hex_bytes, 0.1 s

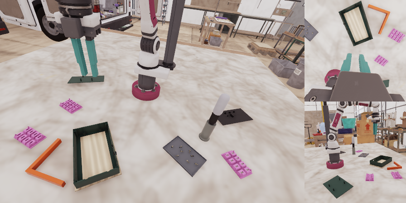R -155 193 356, 1 100 2, -100 1 7, 18. Camera 1258, 6 62 78, 99 -10 0

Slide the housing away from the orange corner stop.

8738538F980E80C769C4E
